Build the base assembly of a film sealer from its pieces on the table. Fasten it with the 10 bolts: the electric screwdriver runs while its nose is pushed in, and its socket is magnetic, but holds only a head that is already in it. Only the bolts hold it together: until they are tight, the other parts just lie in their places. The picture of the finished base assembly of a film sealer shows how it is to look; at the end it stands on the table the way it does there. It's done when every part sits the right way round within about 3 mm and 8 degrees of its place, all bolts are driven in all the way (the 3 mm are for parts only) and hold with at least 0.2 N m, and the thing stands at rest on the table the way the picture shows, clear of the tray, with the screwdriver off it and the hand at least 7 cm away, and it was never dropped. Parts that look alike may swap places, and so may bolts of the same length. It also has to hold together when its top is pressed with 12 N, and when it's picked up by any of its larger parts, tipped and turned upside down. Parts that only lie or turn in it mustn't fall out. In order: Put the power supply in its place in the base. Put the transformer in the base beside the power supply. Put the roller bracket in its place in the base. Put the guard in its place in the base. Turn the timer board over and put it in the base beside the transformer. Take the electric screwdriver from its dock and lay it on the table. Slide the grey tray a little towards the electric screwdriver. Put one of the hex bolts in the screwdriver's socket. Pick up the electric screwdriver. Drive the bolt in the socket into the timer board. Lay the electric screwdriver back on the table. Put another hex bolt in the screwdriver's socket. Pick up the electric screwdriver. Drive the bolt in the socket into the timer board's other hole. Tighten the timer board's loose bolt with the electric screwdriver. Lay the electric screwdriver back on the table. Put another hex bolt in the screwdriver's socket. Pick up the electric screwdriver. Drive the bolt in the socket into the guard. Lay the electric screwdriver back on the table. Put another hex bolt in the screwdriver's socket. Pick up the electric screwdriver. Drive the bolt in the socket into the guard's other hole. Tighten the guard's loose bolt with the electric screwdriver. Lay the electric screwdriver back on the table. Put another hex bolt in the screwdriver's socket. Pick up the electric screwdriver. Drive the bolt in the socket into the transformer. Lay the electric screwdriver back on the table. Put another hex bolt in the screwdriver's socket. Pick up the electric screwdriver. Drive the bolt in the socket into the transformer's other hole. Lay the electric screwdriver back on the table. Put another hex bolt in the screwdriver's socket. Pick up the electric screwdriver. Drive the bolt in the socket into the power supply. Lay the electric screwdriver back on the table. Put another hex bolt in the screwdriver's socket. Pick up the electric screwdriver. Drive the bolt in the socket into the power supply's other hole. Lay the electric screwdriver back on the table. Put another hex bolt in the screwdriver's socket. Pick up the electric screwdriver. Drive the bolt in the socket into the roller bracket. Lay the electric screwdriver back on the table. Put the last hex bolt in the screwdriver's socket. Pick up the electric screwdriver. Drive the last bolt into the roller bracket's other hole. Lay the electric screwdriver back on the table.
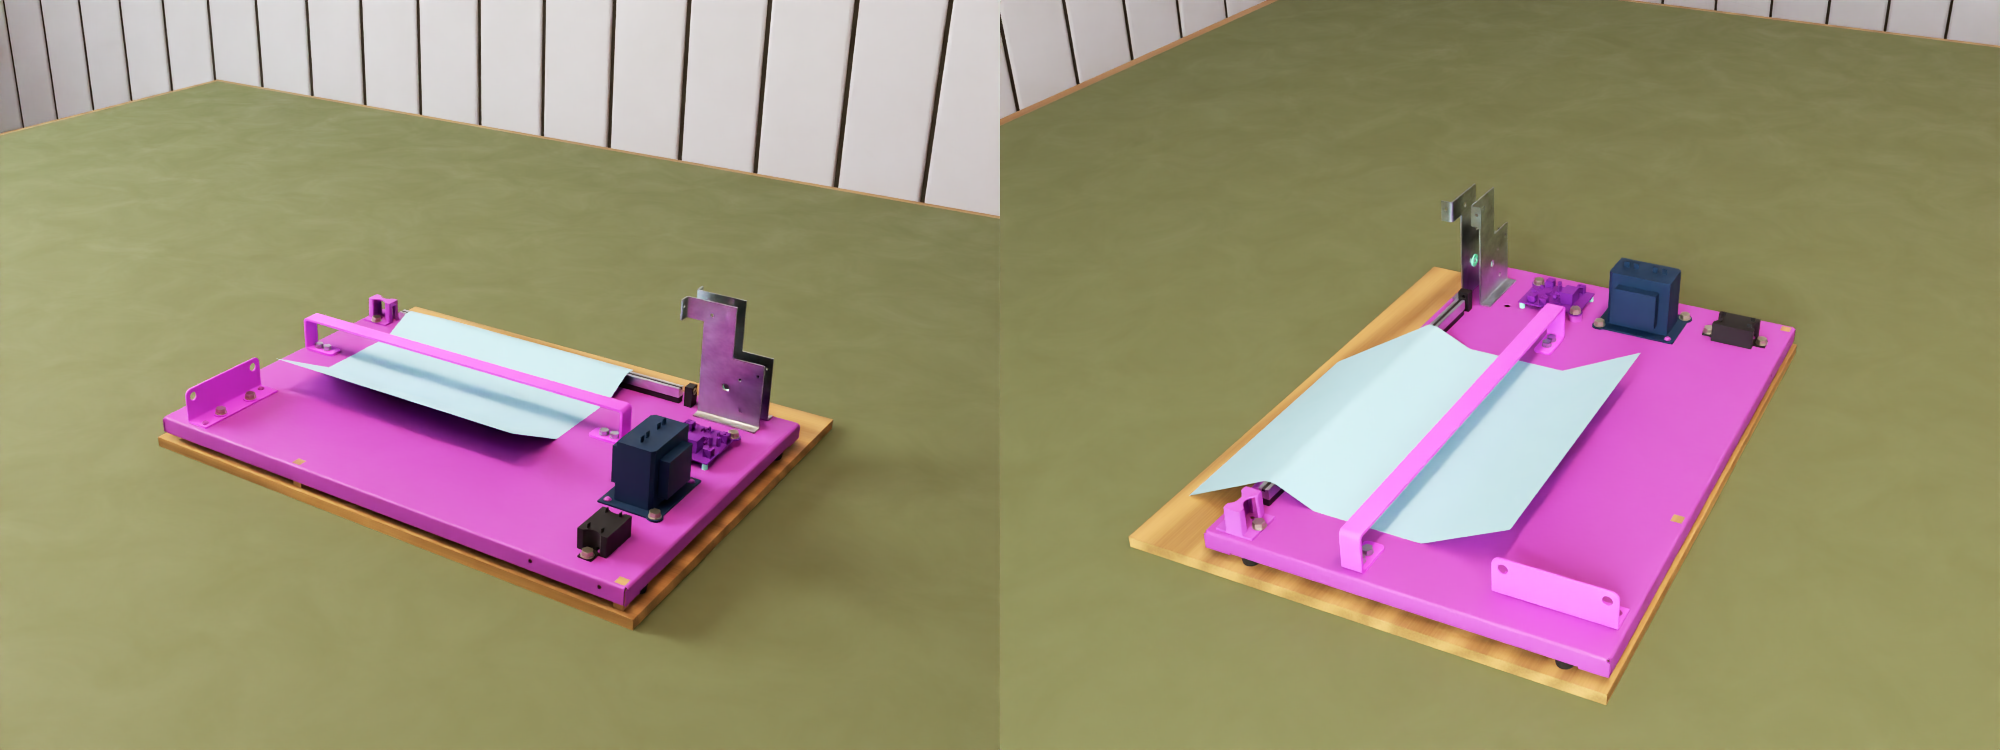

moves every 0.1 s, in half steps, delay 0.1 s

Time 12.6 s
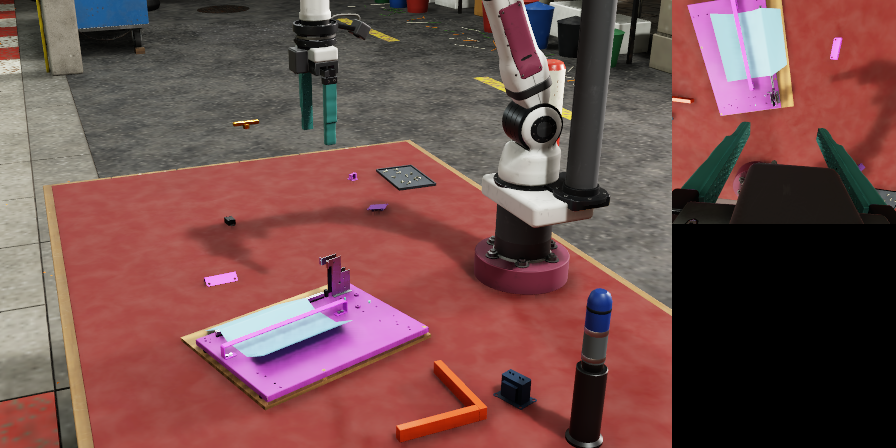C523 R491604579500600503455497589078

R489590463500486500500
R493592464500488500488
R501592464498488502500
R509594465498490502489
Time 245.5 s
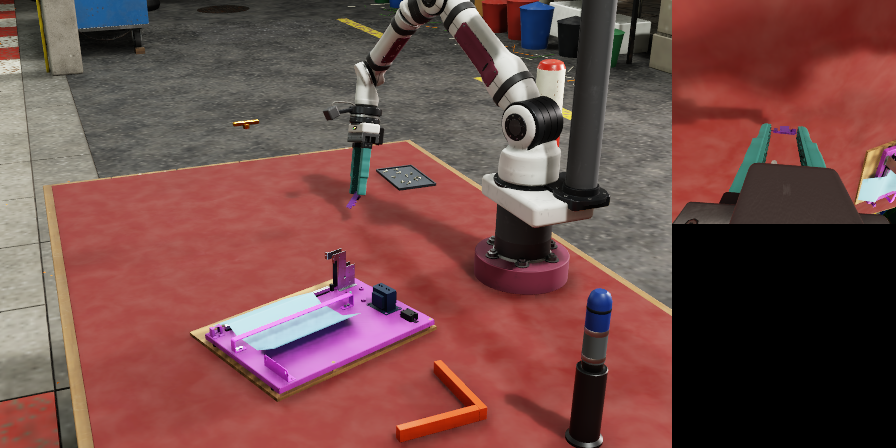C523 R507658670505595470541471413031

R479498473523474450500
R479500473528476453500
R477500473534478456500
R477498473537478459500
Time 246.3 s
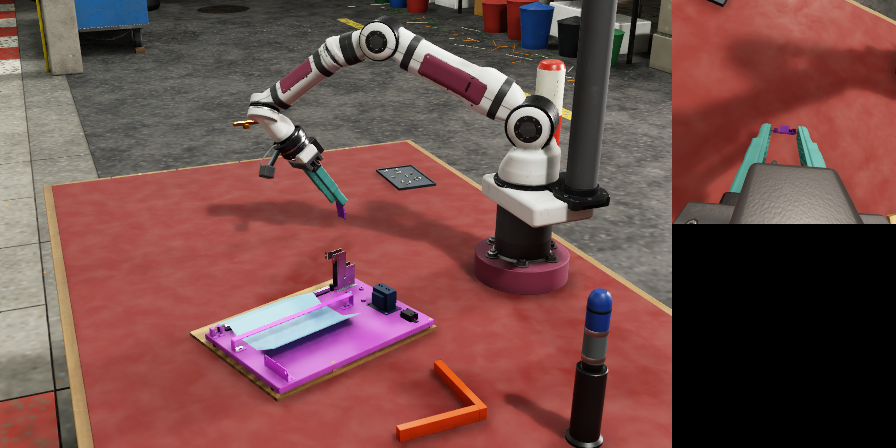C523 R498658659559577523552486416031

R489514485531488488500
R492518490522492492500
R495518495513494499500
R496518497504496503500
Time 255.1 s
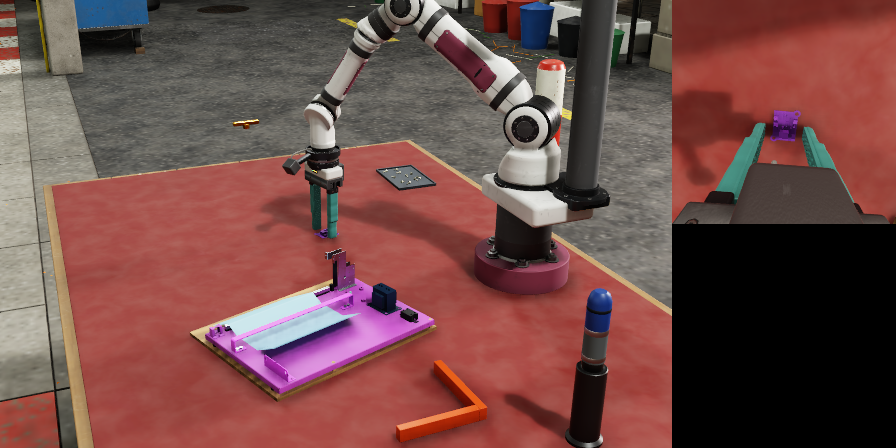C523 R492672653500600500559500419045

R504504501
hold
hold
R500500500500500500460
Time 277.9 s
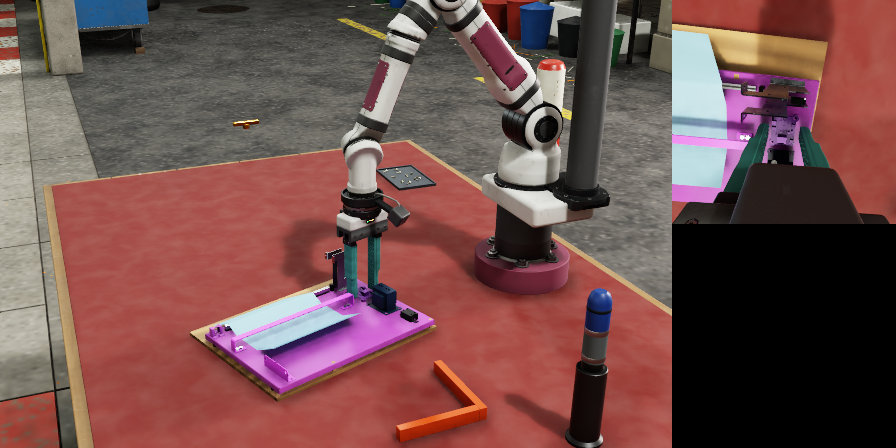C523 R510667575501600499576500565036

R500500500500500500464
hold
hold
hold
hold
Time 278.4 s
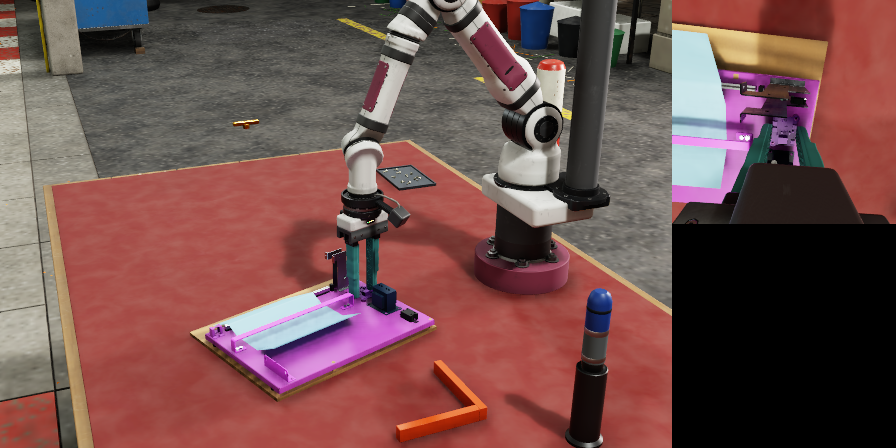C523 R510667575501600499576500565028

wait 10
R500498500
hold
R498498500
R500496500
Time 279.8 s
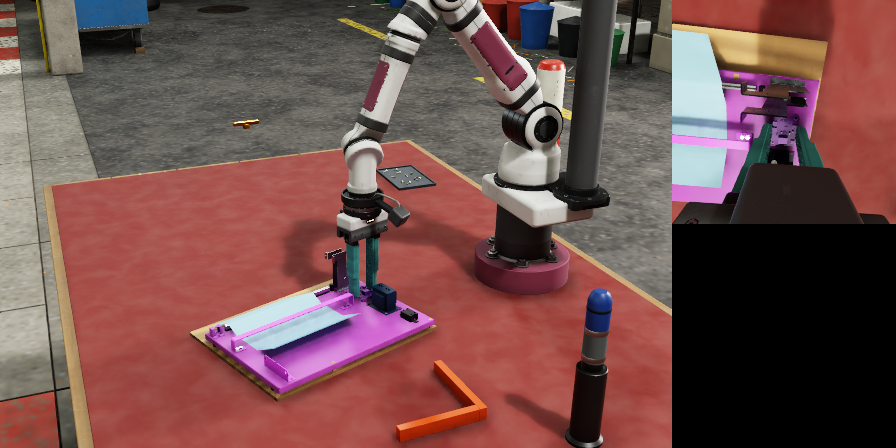C523 R509667575501600499576500565028

hold
hold
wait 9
R500500500500502500500
R500500502
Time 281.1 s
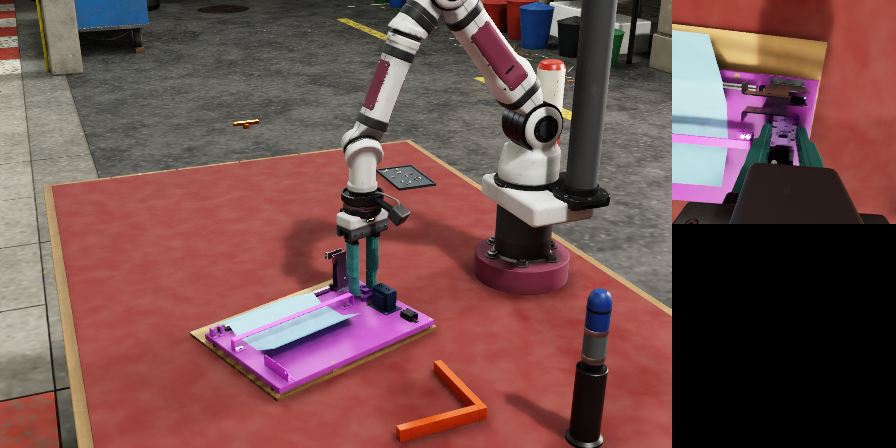C523 R509666575501600499577500564028

hold
hold
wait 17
R500502500
R500504500
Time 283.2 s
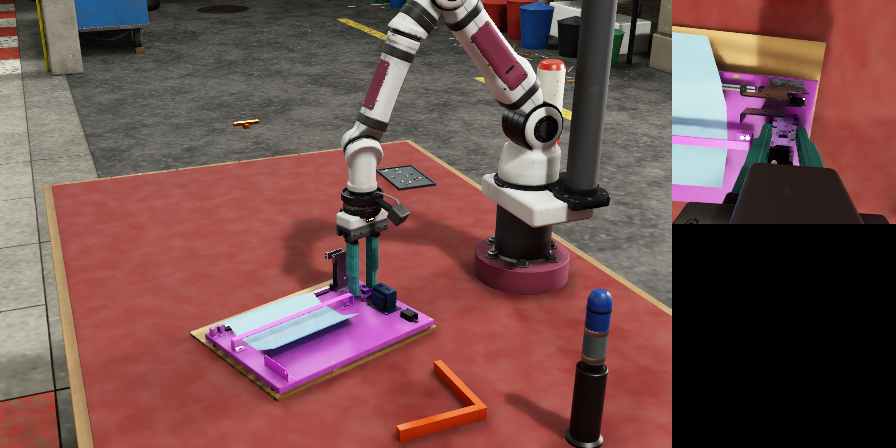C523 R509667575501600499577500564028

R500504500
R500504500
hold
hold
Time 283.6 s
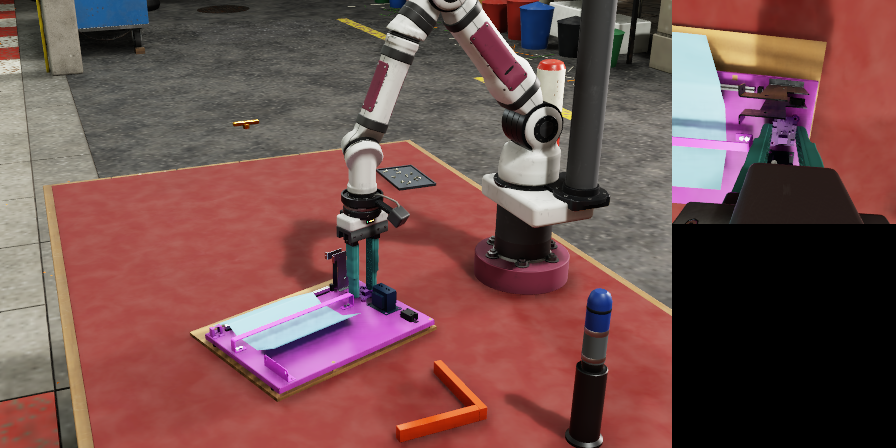C523 R509667575501600499577500564028

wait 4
R500500500500500500514
R500500500500500500508
hold
hold
hold
R500496500
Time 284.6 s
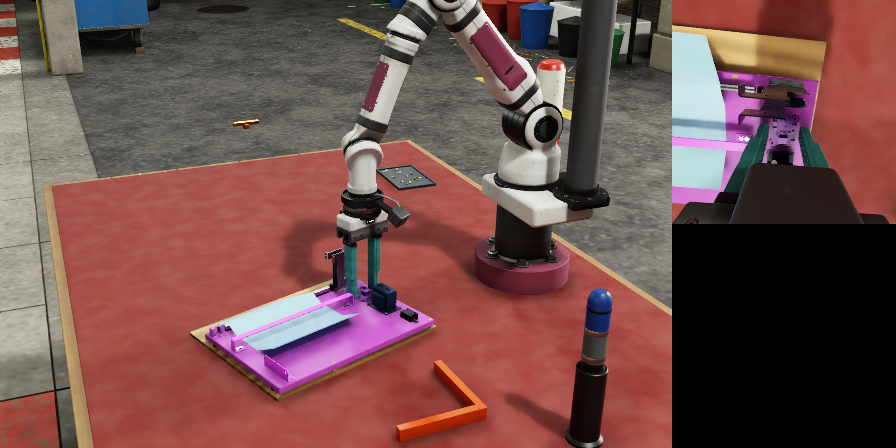C523 R509667575501600499577500564036

R500488500
R500480500
R500478502
R500480500
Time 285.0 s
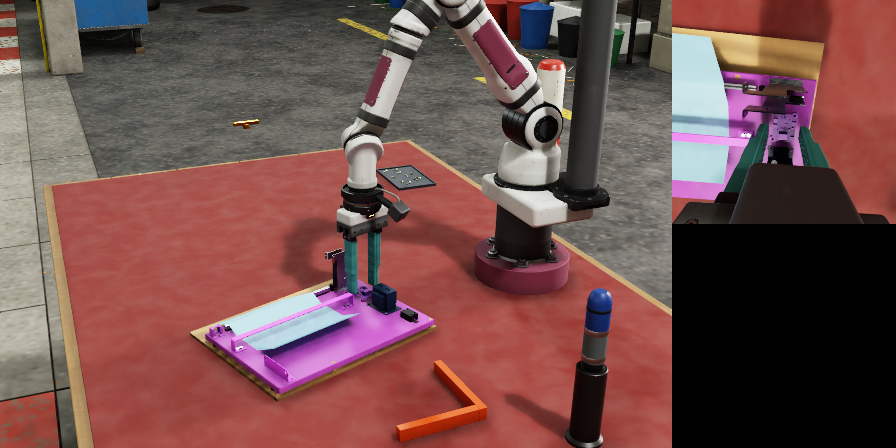C523 R509664575500600499577500564036

R500488500
R500494500
R500498500
hold
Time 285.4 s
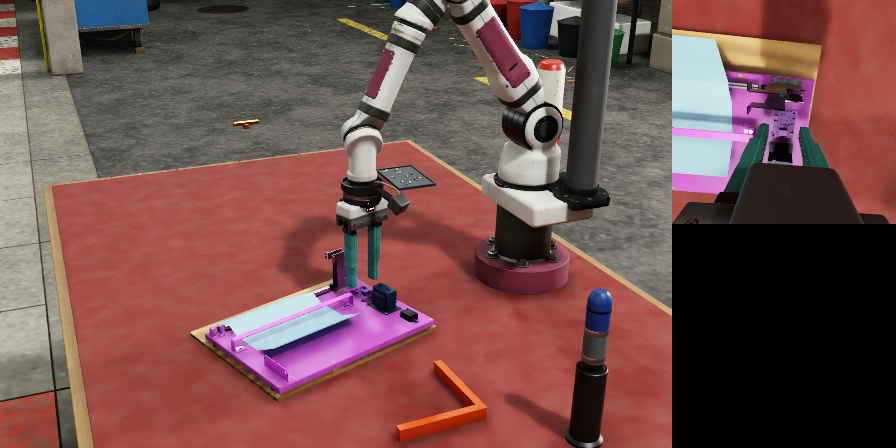C523 R509662575501600499577500564036

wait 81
R500500500500500500503
R501498496500496500500
R502492488500492500505
R504484480498482500500
R508476473498472500503
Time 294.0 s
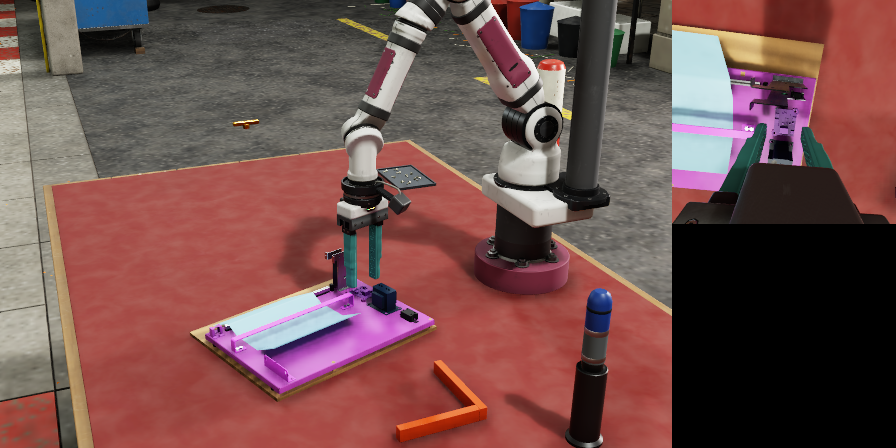C523 R510661573501600499574500567041

R514466462496460499500
R519460449496450499500
R523456439494444499500
R525454436495440497505
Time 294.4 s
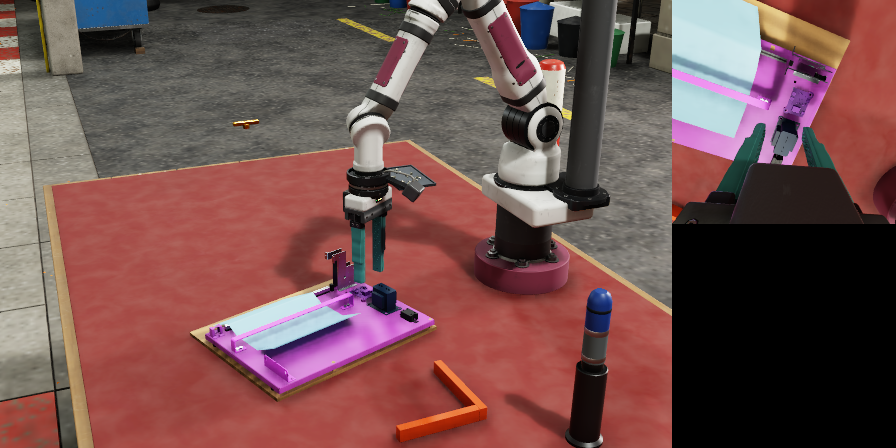C523 R513653565501600498549501587044

R527456438493438496500
R529460441492438498500
R531464439490438498500
R531466437490438498505
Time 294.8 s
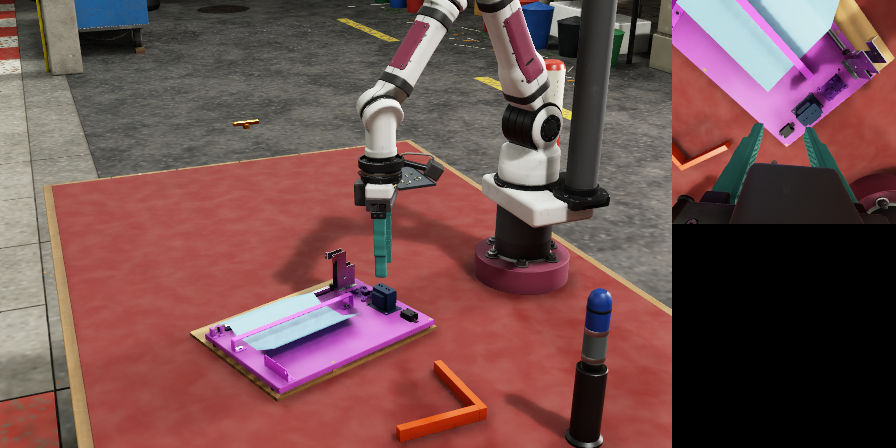C523 R519644552503600495507505600049

R531466437490438498500
R533466437490440498500
R538466436488440498500
R540468437488438500504
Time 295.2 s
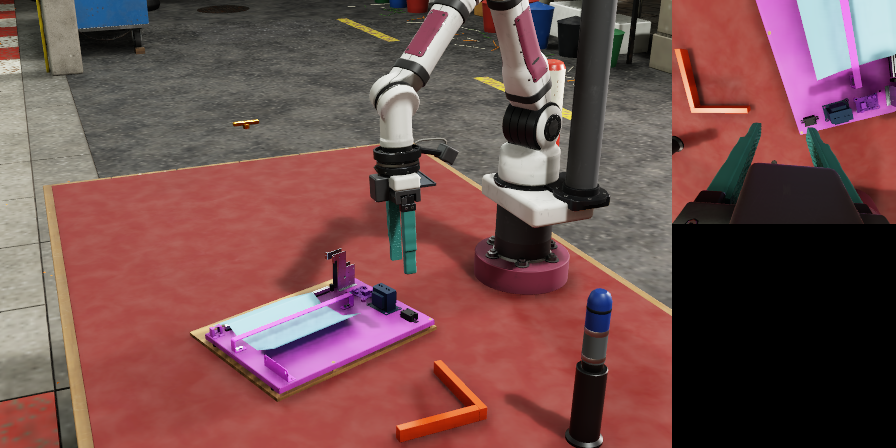C523 R527636537507599491458512590054

R541470439488438500500
R541468439488440500500
R544468438486440499500
R544470438486438499500
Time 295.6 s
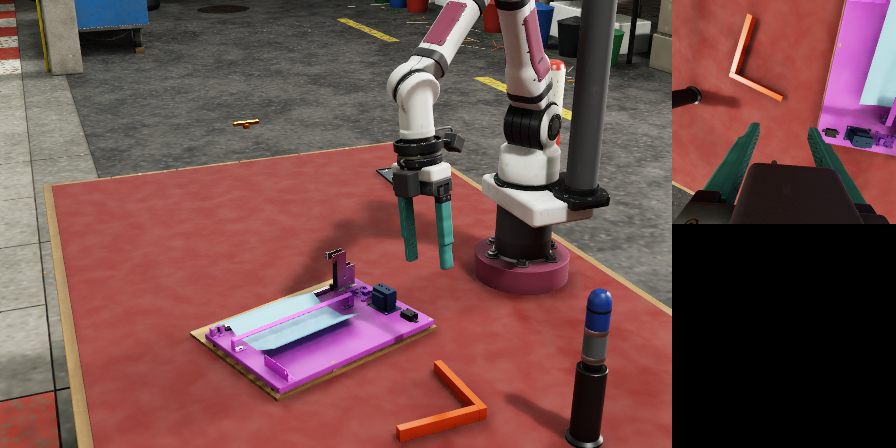C523 R535630526511599487427517566058

R543472439486438499500
R545474440484440499505
R545476442484440499500
R544478444484440499500
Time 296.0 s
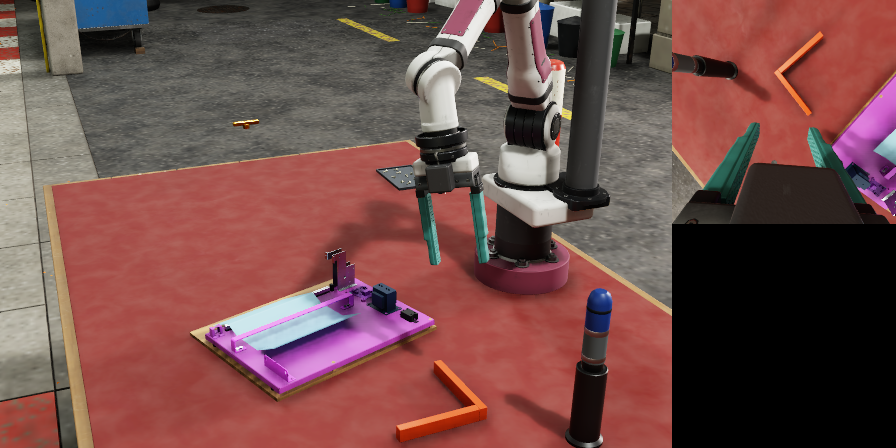C523 R544624513517597484406521526058

R546480446482440498500
R547480449480442498497
R552480447480442500500
R554480446480440500500
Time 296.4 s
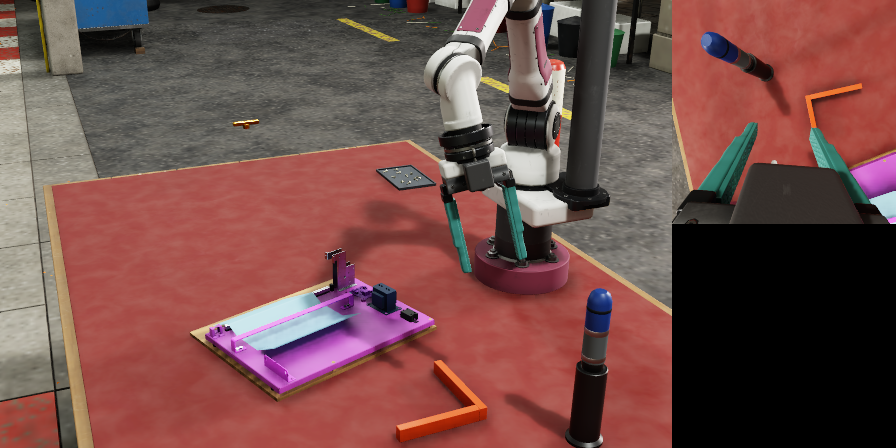C523 R554619502524595482404521481063

R554482448480440498500
R551484451480442498500
R552486454478442499500
R556488456476442499500
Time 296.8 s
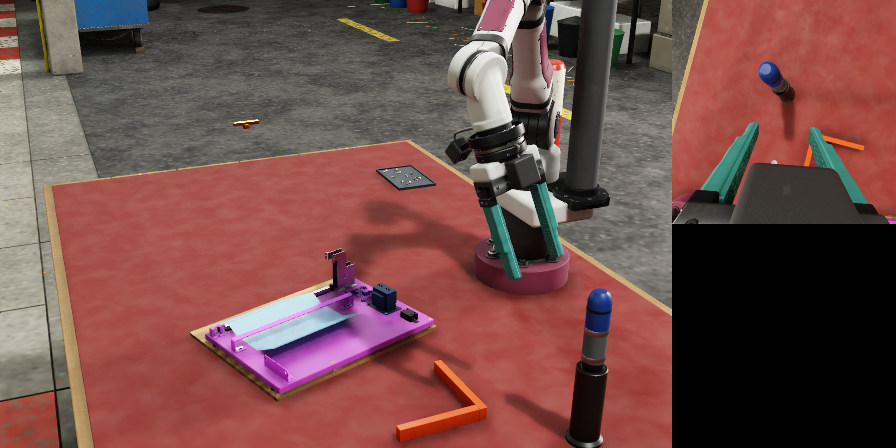C523 R565616492532593482422515440060

R555492460478446498500
R550498463478450498500
R539504469482460498500
R531510478486470497500
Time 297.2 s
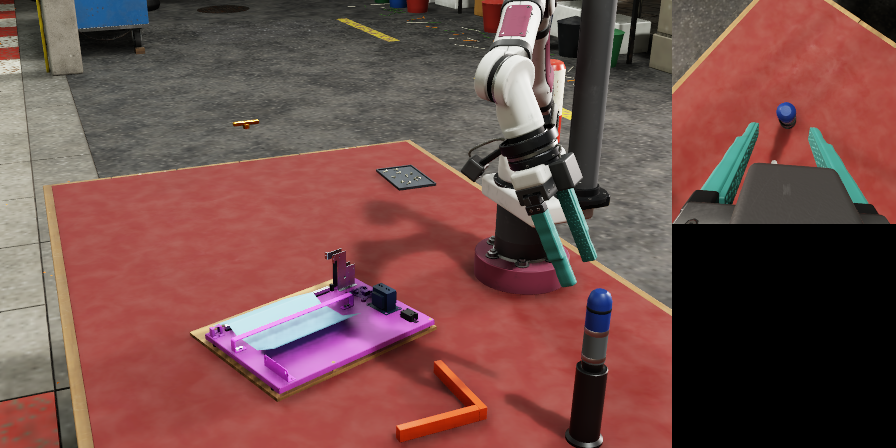C523 R577615483541590482454503412060

R521514486490480498500
R512518492494488499500
R505514495496494499500
R502512498
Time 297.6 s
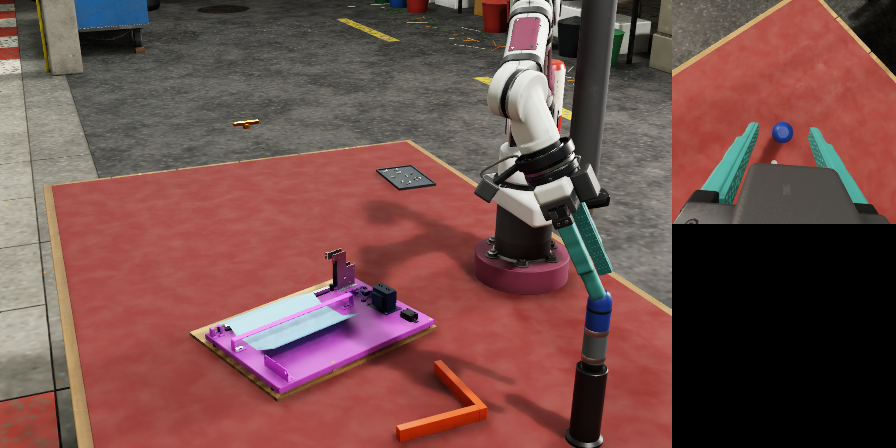C523 R580617481543588483463500407060

R500508500
hold
hold
hold
hold
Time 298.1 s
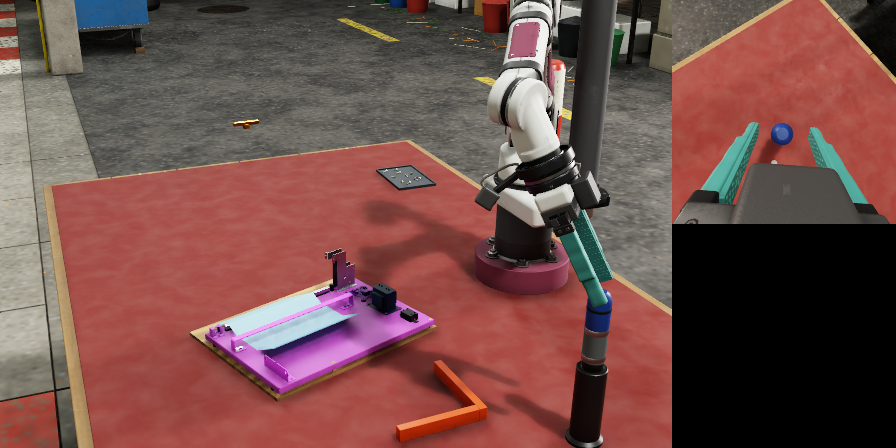C523 R580619481543588482464499407060

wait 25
R500502500
R502508500
R502518500
R504530501
R504542501
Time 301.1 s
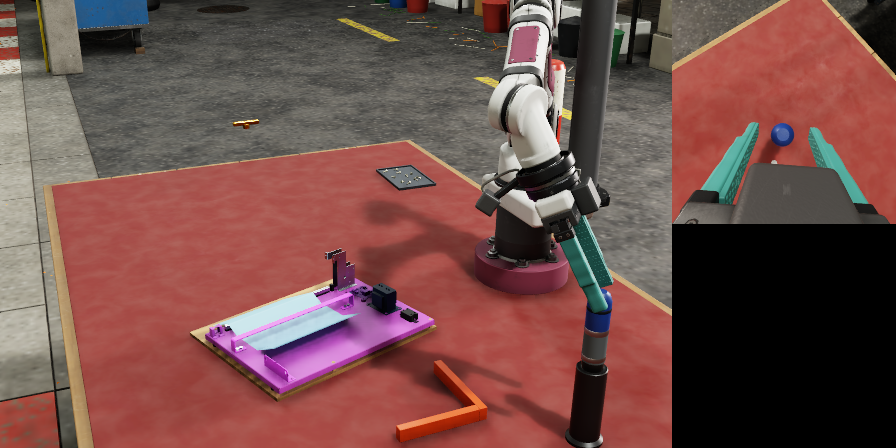C523 R581623481543588482463499407060

R500550500
R498556502502500500496
R498560502
R498556500500500502489
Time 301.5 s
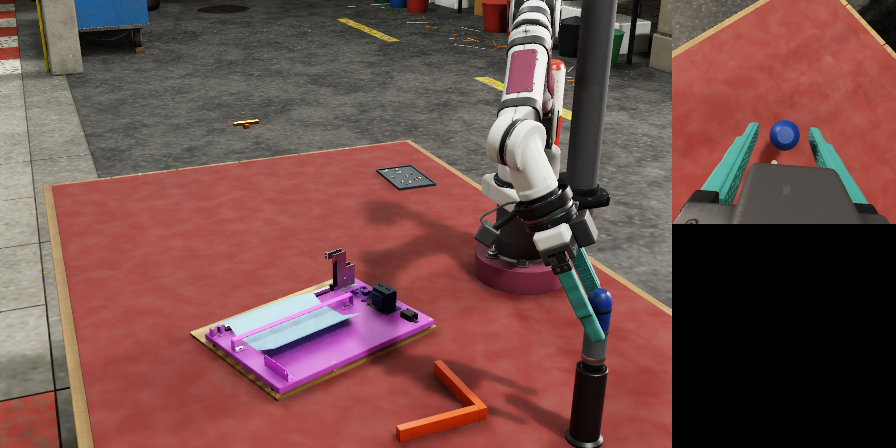C523 R581634481544588483464500407056

R498544500
R500532500500502500493
R500518500
R500510500500500500500
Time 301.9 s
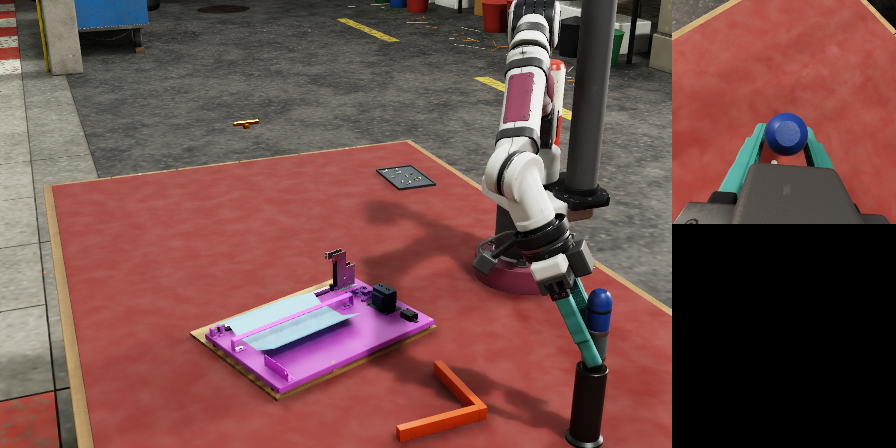C523 R581642481543588483463500407042

hold
hold
R500498500500500500460
R500500500500500500460
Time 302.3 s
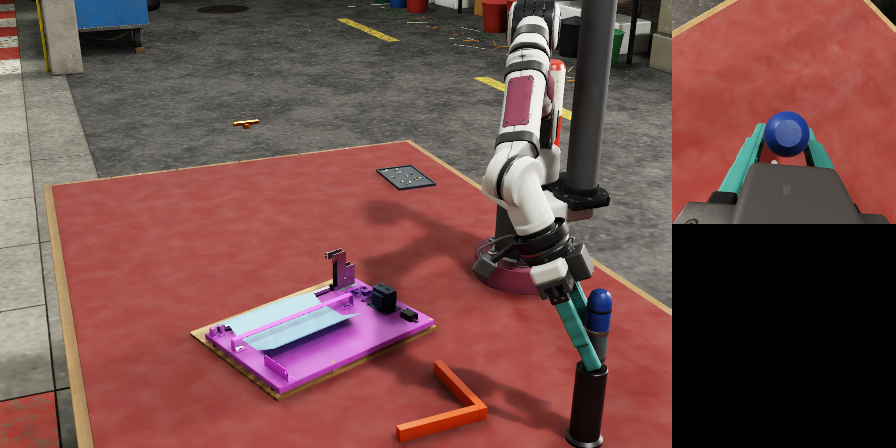C523 R581642481543588483463500407030

R500500500500500500470
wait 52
R500496500
R500492498
R500482500
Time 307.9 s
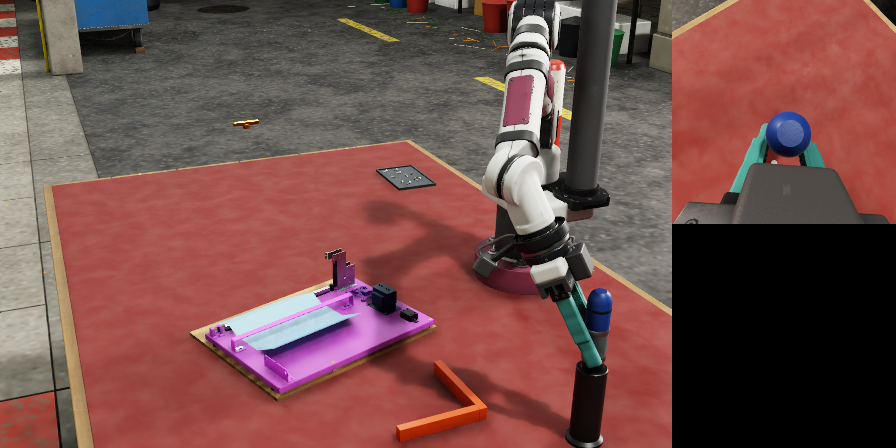C523 R581641481543588483463500407030

R500474500
R500462500
R500452498
R502442498
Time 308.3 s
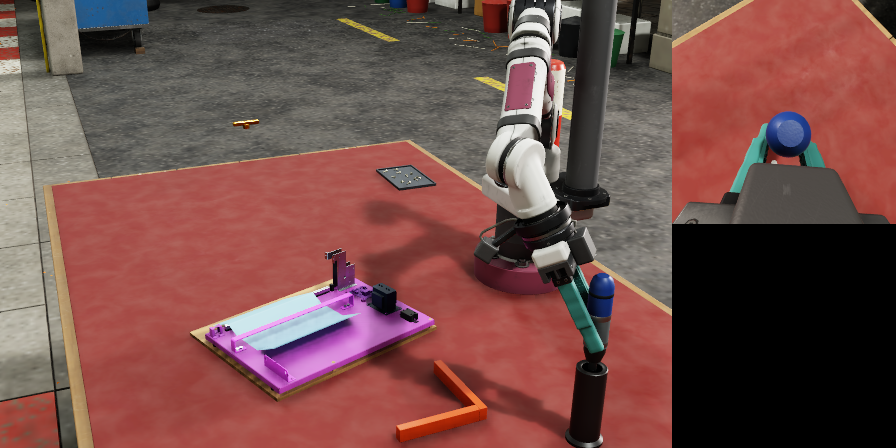C523 R581634481543589483463500407030

R502434500
R502434500500500500500
R498434502500502500500
R491440506503508496500
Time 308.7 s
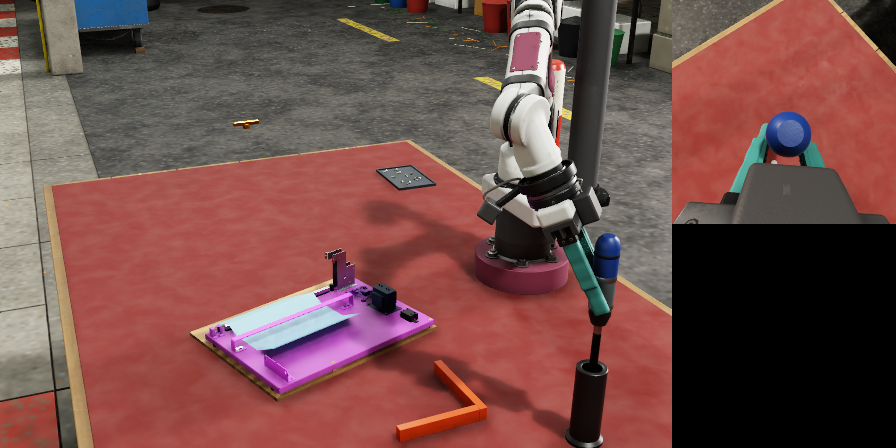C523 R581618481543589482462500408030

R479446514506516493500
R465458523508526491500
R452470533513536488500
R442484543515546485500
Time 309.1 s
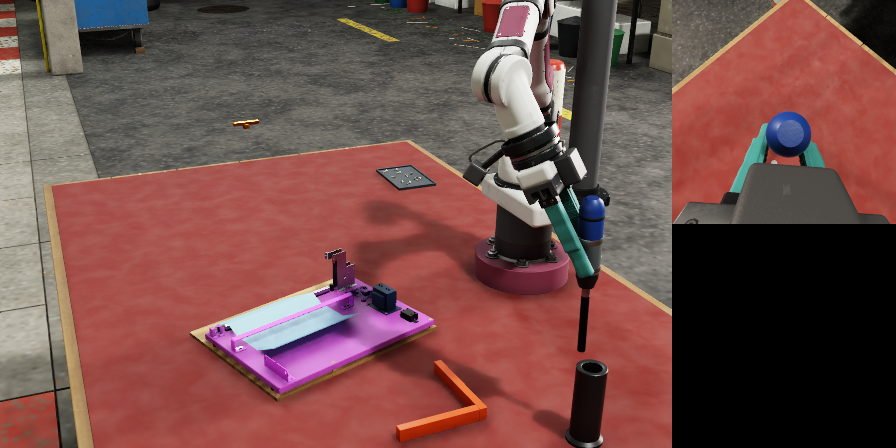C523 R574611486545587479446508416030

R435492550518552483500
R433498560518556481500
R431500565519556479500
R431504567517556479500
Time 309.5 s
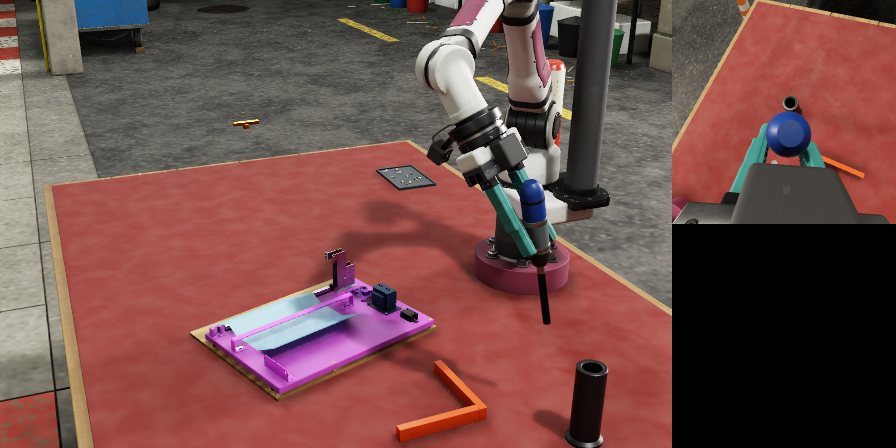C523 R560610498547583470421526445030

R433506568517558479500
R436510571517558477500
R438512575515556477500
R443512580513556476500
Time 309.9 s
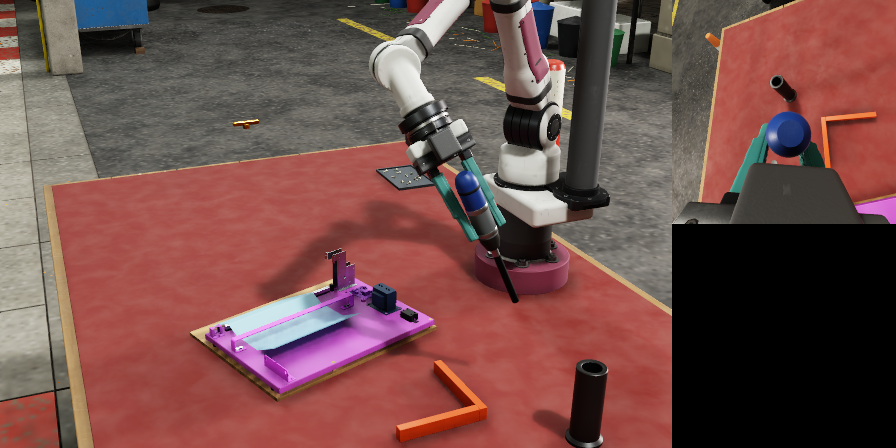C523 R546612513546578459412544485030

R448512583513556476500
R452512584513556474500
R454512584512556474500
R456512587510556473500
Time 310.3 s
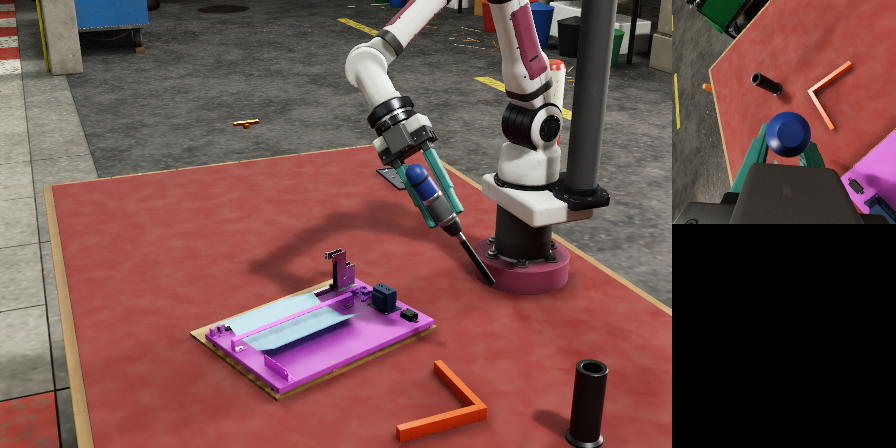C523 R536614530541573446423560523030

R455514589508556473500
R459516590508556473500
R464518586508556473500
R466520587506556473500
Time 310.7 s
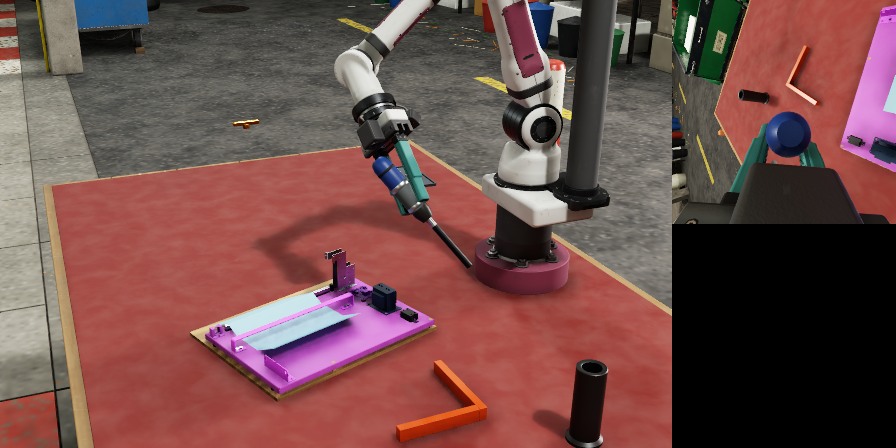C523 R527617549530568433453571552030

R470522588502556470500
R474524587502556470500
R476526585500556471500
R476526585500556471500
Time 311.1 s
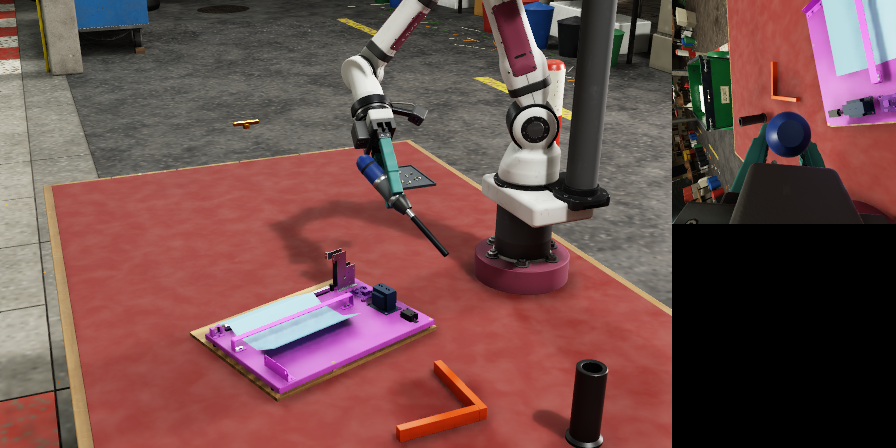C523 R521621567514563424493578563030

R478524585498556471500
R482524586496556471500
R486526587494556470500
R487526591492554470500
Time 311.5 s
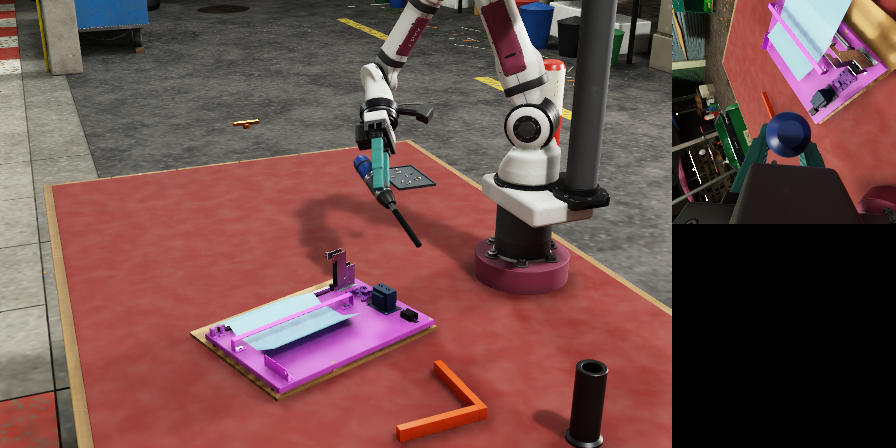C523 R517627588491558419539577551030

R491526592490554469500
R496528589490556471500
R497530583489556473500
R498534581485556472500
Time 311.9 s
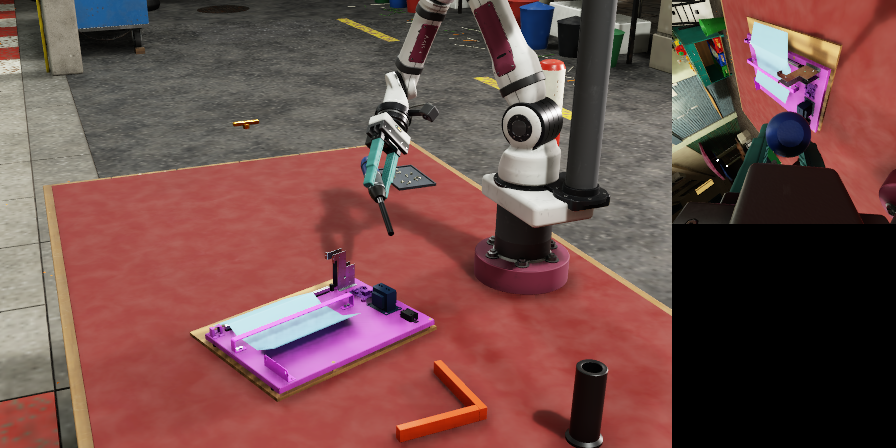C523 R515632607470554421569569521030

R500536582483556472500
R501536584483554474500
R503534584483554474500
R506536581481556476500
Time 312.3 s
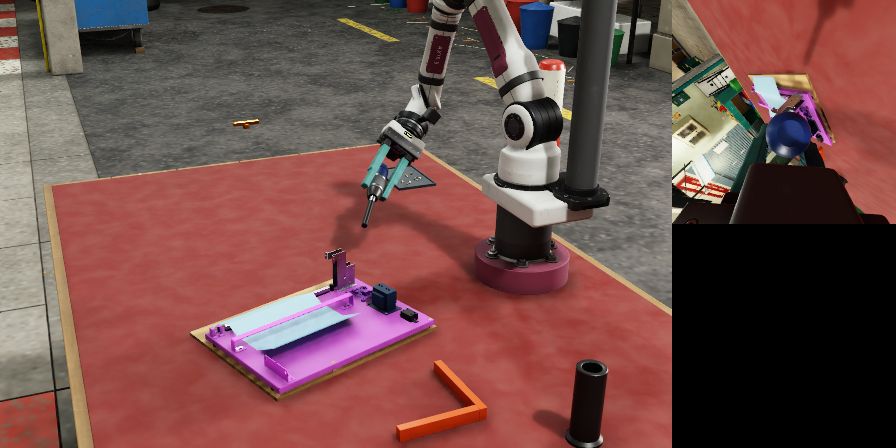C523 R515639623452551429581557487030

R508538579478556477500
R510538580478554479500
R512536580476554479500
R513538576473556480500
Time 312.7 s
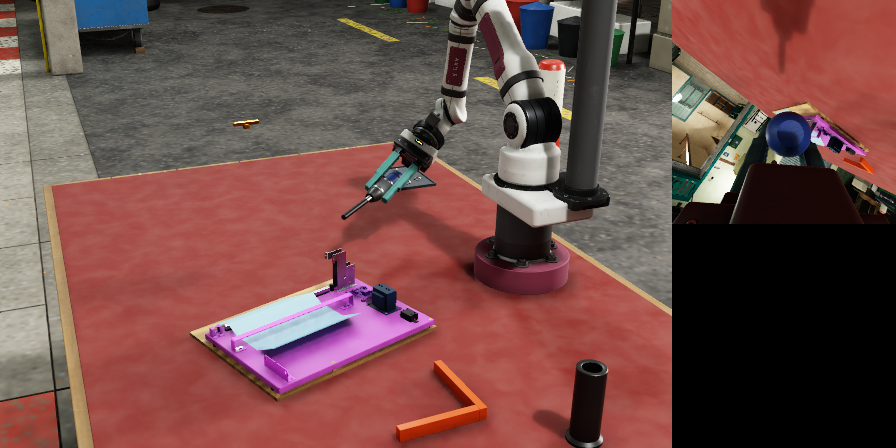C523 R517646640433548443575539446030

R516540573473556482500
R518544569473556482500
R521546566473554484500
R521546557474550487500
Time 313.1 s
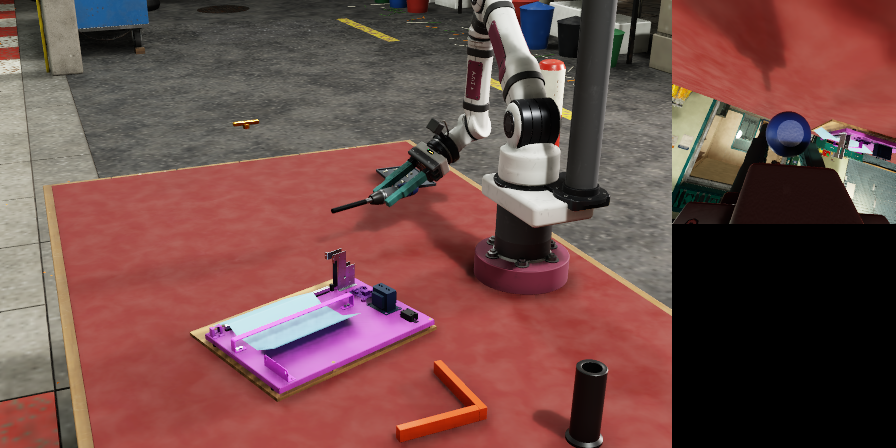C523 R521655655420547463550518415030

R518546551476544489500
R514546542481534492500
R512546533487524495500
R510540520493516496500
